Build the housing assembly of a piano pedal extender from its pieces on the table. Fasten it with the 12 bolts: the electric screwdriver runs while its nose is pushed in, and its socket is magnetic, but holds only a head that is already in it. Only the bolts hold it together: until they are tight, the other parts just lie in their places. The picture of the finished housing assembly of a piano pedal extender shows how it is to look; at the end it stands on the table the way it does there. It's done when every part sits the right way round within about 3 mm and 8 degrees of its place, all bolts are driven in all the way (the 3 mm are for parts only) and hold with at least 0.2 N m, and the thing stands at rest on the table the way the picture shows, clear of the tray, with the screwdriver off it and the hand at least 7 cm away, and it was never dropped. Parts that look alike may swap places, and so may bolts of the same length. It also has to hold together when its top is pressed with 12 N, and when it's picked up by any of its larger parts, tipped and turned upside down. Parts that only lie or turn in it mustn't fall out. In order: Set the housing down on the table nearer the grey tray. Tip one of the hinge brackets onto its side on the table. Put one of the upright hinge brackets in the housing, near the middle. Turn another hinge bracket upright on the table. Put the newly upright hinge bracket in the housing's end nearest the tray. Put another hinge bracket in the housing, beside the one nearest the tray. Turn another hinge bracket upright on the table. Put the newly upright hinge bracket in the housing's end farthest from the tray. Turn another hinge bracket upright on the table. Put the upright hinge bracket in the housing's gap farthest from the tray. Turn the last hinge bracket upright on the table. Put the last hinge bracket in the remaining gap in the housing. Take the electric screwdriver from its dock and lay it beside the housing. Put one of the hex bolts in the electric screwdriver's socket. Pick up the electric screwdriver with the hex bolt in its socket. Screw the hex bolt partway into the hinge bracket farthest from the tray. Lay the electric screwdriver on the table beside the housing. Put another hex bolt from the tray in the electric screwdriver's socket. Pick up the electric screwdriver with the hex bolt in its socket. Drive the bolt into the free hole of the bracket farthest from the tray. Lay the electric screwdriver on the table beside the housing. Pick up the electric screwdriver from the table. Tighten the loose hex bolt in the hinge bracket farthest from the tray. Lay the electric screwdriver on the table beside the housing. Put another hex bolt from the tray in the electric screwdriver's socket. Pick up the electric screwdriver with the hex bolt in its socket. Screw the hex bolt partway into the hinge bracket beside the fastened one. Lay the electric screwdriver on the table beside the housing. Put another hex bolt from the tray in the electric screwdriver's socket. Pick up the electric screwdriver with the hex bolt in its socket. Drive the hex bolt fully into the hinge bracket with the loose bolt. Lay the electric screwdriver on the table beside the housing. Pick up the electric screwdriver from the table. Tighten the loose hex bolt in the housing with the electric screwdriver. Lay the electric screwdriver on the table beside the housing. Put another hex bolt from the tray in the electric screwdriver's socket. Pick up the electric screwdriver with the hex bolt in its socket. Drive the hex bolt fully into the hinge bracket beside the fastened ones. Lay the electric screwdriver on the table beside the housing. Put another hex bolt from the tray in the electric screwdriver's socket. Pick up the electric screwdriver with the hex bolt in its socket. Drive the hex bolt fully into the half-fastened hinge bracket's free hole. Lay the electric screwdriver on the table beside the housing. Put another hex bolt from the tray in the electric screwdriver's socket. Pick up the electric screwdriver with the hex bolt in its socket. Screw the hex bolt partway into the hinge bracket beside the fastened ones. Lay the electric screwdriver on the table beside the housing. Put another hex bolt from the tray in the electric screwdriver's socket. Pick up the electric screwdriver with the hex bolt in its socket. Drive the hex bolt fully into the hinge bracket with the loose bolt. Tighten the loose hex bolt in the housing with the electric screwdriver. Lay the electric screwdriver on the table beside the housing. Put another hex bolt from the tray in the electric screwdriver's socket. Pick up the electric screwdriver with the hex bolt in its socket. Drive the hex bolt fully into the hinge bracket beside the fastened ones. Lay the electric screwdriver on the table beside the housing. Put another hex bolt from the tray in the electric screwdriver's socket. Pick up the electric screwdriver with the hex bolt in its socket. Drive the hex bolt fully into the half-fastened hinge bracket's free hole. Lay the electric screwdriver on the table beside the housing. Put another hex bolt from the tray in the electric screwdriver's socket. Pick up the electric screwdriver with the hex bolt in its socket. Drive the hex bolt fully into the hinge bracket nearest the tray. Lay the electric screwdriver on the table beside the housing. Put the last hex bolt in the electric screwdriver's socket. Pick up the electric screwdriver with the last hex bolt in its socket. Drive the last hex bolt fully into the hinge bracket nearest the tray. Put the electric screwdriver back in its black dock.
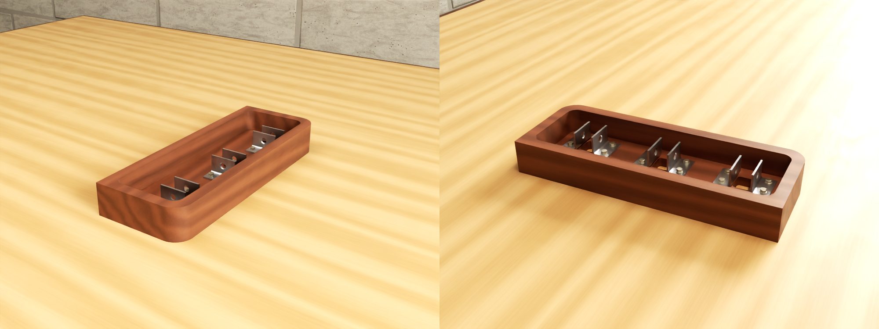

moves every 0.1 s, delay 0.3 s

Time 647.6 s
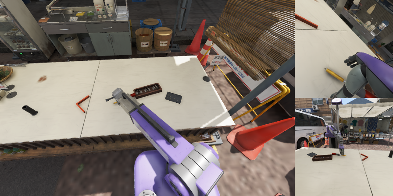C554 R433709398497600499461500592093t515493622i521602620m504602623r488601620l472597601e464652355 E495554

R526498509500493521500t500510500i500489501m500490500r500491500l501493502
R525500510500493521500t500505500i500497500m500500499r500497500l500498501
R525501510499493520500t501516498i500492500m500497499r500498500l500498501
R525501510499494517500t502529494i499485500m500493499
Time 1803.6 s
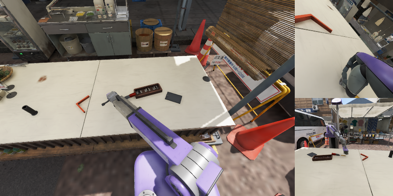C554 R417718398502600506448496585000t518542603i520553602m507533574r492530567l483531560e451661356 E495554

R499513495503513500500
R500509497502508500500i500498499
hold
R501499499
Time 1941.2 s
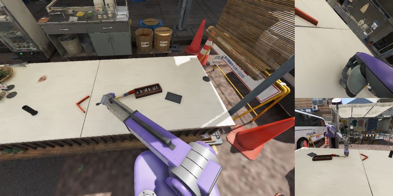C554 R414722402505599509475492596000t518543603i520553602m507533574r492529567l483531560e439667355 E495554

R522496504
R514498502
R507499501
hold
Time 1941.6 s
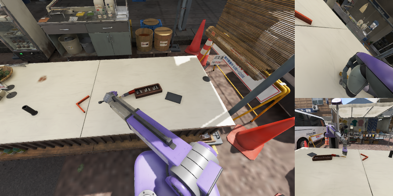C554 R421719404505599509475492596000t518543603i520553602m507533574r492529567l483531560e445663356 E495554

hold
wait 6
R496499499
R488499497
R481500495
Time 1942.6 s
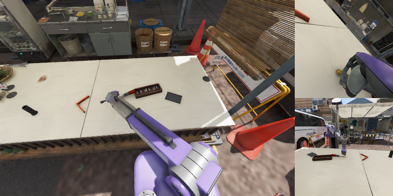C554 R423719404505599509475492596000t518543603i520553602m507533574r492529567l483531560e448663356 E495554

R480503495
R484508497
R492514501
R499515503
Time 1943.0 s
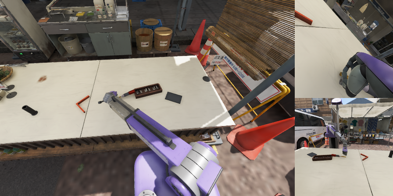C554 R418719403505599509475492597000t518543603i520553602m507533574r492529567l483531560e444663356 E495554

R504510503501500500500
R504504502
hold
hold
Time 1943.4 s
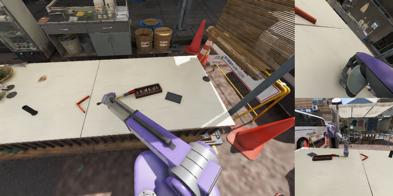C554 R415724404505599509475492596000t518543603i520553602m507533574r492529567l483531560e440667356 E495554

R501499499
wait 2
R501499500
R502500500
R504500500
R504499500
hold
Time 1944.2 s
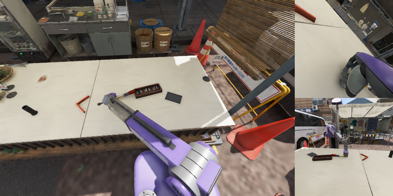C554 R416725404505599510475492596000t518543603i520553602m507533574r492529567l483531560e441668356 E495554

R501498501500499500500
R501499501500498500500
R502499501500495500500
R502499500500493500500
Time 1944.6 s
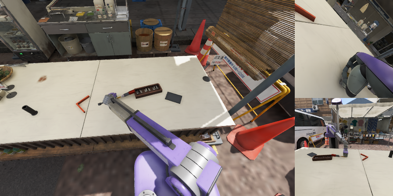C554 R417725404505599510475492596000t518543603i520553602m507533574r492529567l483531560e441669356 E495554

R502499499501492500500
R502499499502492500500
R502499499503495499500
R502499500503498499500
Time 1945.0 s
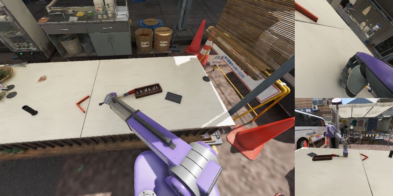C554 R417725405505599510468492595000t518543603i520553602m507533574r492529567l483531560e443669357 E495554

R501499500503500498500
R501499500502500496500
R501498500497502493500
R501498500491503491500
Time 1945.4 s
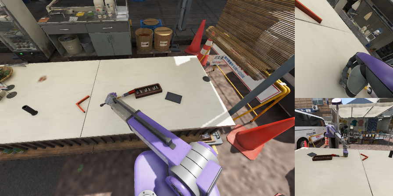C554 R417725405505599514463489592000t518543603i520554602m507533574r492529567l483531560e445669356 E495554

R500499501488504491500
R500499501487503492500
R500498501486503493500
R501498500485503494500
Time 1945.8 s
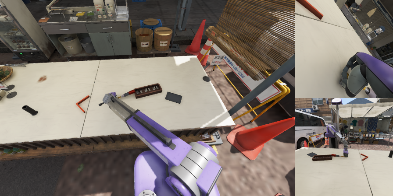C554 R418725405515599508464498593000t518543603i520553602m507533574r492529567l483531560e441668358 E495554

R501498500485504494500
R501498501486504495500
R501499501486504495500
R501499501488503495500
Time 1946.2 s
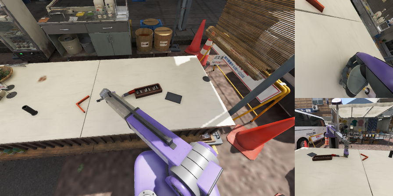C554 R418725404524597489469518593000t518543603i520553602m507533574r492529567l483531560e435664366 E495554

R501498501491502496500
R501498500496501499500t500501499r500500499
R501499499504500505500i500499500r500500499
R501499498511498510500t500499500i500501500r499500500l499500500
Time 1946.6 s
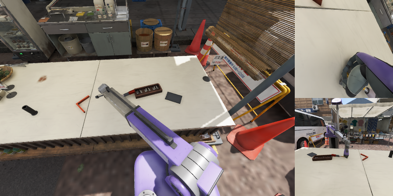C554 R418725404529592472475535590000t518543603i520553602m507533574r492529567l483531560e431662375 E495554

R501498498512498512500r499500500l500500499
R501498498510499511500t500499500i500502500r500500499l501500500
R501499499508499511500t500496500i499504501m500501503r500500503l501500502
R501500498507499510500t500493501i499506502r500500505l500501504
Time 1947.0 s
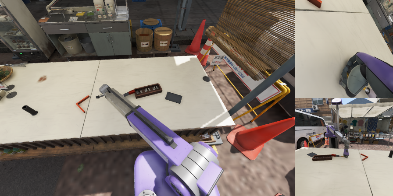C554 R418725404523595478472528592000t518542603i520554602m507533574r492529567l482531560e433662374 E495554

R501499498510498511500t500494501m500500507r500500506l500501507
R501499498512498510500m499501507r500500505l500501505
R501499498509498508500i499503501r500501503l500501504
Ri500501501r500501502
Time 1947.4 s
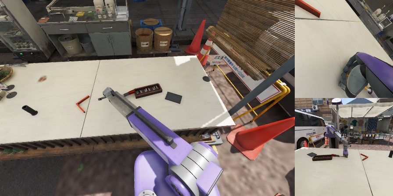C554 R417725404510599488468515594000t518537603i519558603m507534577r492529571l482531562e440663368 E495554

Rm500501503r500501502l500501502
R501499500501500500500m500501503r500501502l500500502
Rl500500503
hold
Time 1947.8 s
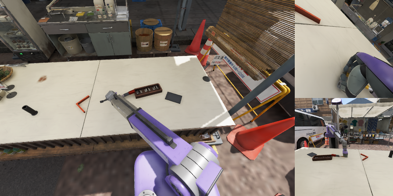C554 R417725404502600498465503594000t518535604i519561604m506535583r492530575l482532567e445666362 E495554

Ri499501500
hold
hold
hold
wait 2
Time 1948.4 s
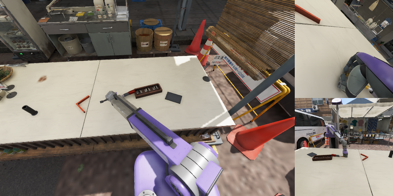C554 R417725404502600499465502594000t518535604i519561604m506536586r492531577l482532569e445666362 E495554

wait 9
R500499500500502501500
R499499501501503502500
R499500501501503502500
R500501500t499501500i500499500m500501501r499500501l500500501
Rt499502499r499500500
Rt500504498i501497499m500499498r500500497l501500499
Rt501506497i501494498m500498496r500499496l502499496
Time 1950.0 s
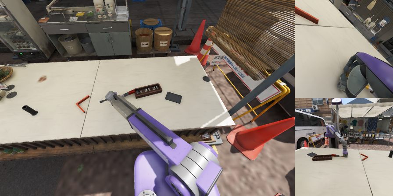C554 R417725405500600499468501595000t518535604i519561604m506536586r492531577l482532569e445666362 E495554

Rt501506497i501494497m500498496r500499496
Rm500498496r500499496l502499496
Rt500502500i500498499m500498496r500499496l501499496
Rt500503500i500498500m500499496r500499496l501499496
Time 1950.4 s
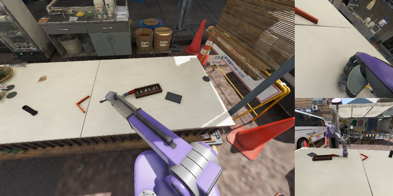C554 R417725405500600499468500595000t518539602i519558603m506535585r491531576l482532568e445667362 E495554

R501500499t500503499i500497499m500499496r500499496l501499496
R500500499t500504499m500499496r500499496l501500497
Ri501496498m500499496r500499496
Rm500499496r500499496l500501498
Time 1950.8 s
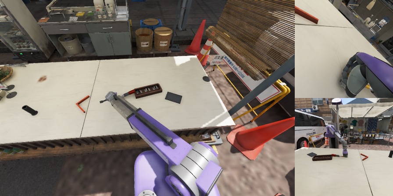C554 R417726405500600499468501595000t518542602i520555601m506533580r492529572l483530563e445667362 E495554

Rt501504498m500499496r500500496
Rt501505498m500500496r500500496l500501499
Rl500501499
Rm500501498r500500497
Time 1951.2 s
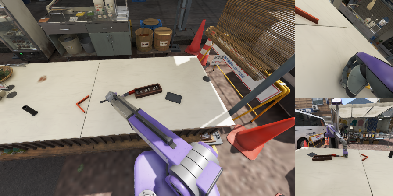C554 R416726404500600499468501595000t518543602i520554602m507532575r492528569l484530559e445667362 E495554

Rm500501498r500500497
R500499499503502499500t501504498i500497498
R499498498508505496500t501503499i500497499
R498497498510507495500i500498499r500501498
Rt501502499m500500501
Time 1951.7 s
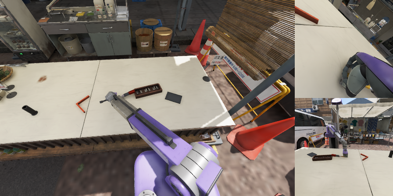C554 R416726404500600499468501595000t518543602i520554602m507532571r492528565l483531557e445667362 E495554

R500498499503502498500r500501499l501500502
Rm500500502
R501499500501500500500m500500502l501500503
Rm500500502r499500500
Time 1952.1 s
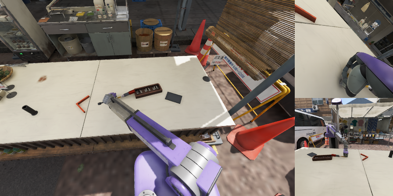C554 R416725404505600509475493596000t518543603i520554602m507533570r492529564l483531556e441668357 E495554

Rm500500502
Rl500500502
Rt499502499m500500502r500501500l500500502
R502499499
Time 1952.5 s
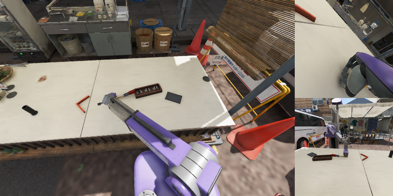C554 R416725404505599510475492596000t518543603i520554602m507533573r492529566l483531558e441669357 E495554

R504499500l501500502
Rr500500499
R503499501
R502499501500499500500
R502499501500498500500
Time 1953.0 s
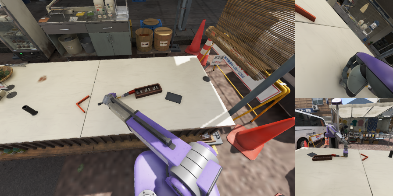C554 R416725404505599510475492596000t518543603i520554602m507532574r492530567l483531559e441669357 E495554

R501499500500496500500
R501499500500494500500
R502499500501492500500
R502499500502492500500
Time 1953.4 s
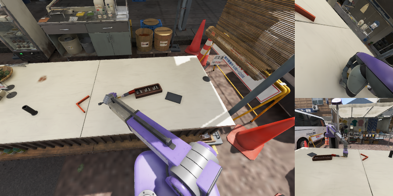C554 R417725405505599510474492596000t518543603i520554602m507532574r492530567l483531560e442669357 E495554

R502499499503494499500
R502499499503497499500
R502499500503499498500
R501499500502500496500
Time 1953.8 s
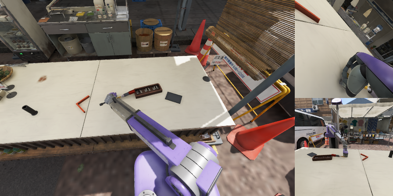C554 R417725405505599511465491593000t518543603i520554602m507532574r492530567l483531560e444669357 E495554

R501499500497502494500
R501499501492503492500
R501499501488504491500
R501499501487503491500
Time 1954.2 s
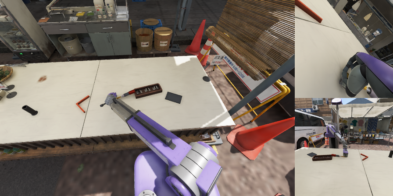C554 R418725405507599515462489592000t518543603i520554602m507532574r492530567l483531560e444669356 E495554

R501499501486504492500
R501499501486504494500
R501499501485504494500
R501499501485503495500
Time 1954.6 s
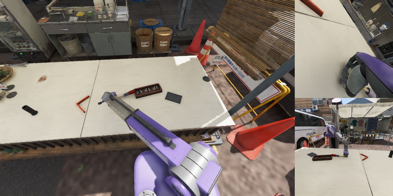C554 R418725405518598502466505594000t518543603i520554602m507532574r492530567l483531560e438666362 E495554

R501499501486503495500
R501499500488503495500
R501498500491502496500
R501498500495501499500t500501499i500499500r500500499
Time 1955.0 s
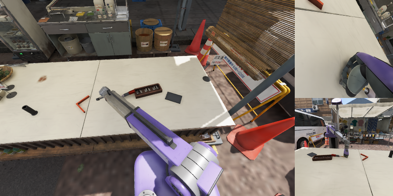C554 R418725404526595482471525592000t518543603i520554602m507532574r492530567l483531560e433663371 E495554

R501498500503500504500r500500499
R501499499510499510500t500500499i500501500r499500500l500500499
R501499498512499512500t500499500r499500500l500500499
R501498497510499512500i500501500r500500499l500500501
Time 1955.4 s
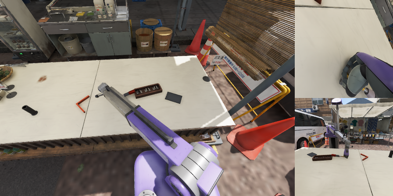C554 R418725404530591470475538589000t518543603i520554602m507532574r492530567l483531560e430661377 E495554

R501498498508499510500t500498500i500502500m500500501r500500501
R501499498508499510500t500494502i499505502m500500505r500500503l500500505
R501499498510498510500m500500506l500500504
R501499498512497511500t500495502m500500506r500501503l500500506
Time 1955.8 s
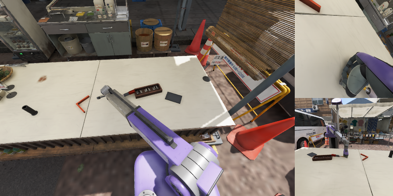C554 R418725404518597482470523593000t518542603i520555602m507533574r492530567l483531559e437662371 E495554

R501499498510498508500t500497500m500501503r500501503l500500505
R501500499505499504500i500501500m500501503r500501503l500500505
Rm500501503r500501503l500501504
Rm500501503r499501503
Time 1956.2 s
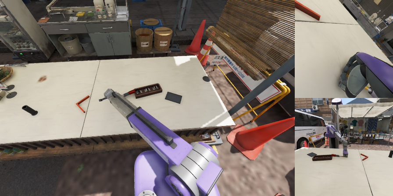C554 R417725404506600494466508594000t518537605i519560604m507532580r492530571l482531563e443665364 E495554

Rl500501502
R501498499m500501502r500500502l500501502
Rm499501502
Rm499501501
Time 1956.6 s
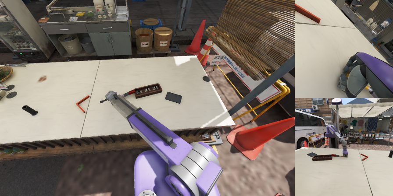C554 R417725404502600499465502594000t518535604i519560604m507534584r491532576l482532569e445666362 E495554

Rm500502501
Rl501500501
Rm500501501
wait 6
R501499500500501501500
R500499501501502502500
R499499502501503502500
R499500501501503502500
R500501500t500502500i500499500
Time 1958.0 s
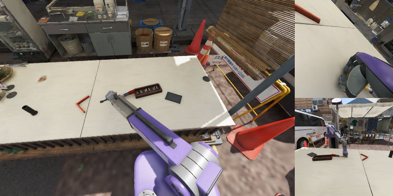C554 R417725404502600498465502594000t518535604i519561604m506536586r492532578l482532570e445666362 E495554

Rt500503498i500498499m500500499l500501500
Rt500505497i500496498m500499496r500499496l501500497
Rt500506496i501494497m500498496l502499496
Rt500505498m500498496r500499496l502499496
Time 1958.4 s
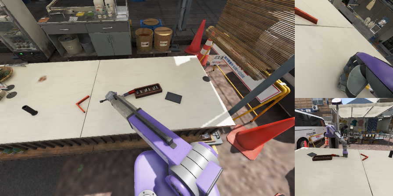C554 R417725405500600499469500595000t518535604i519560604m506536586r492532578l482532570e445667362 E495554

R500499500t500504499m500498496r500499496l502499496
R500500500t500503500i500497500m500499496r500499496l501499496
Rt500503499i500497499m500499496r500499496l501499496
R500500499t501504499i501496499m500499496r500499496l501499496
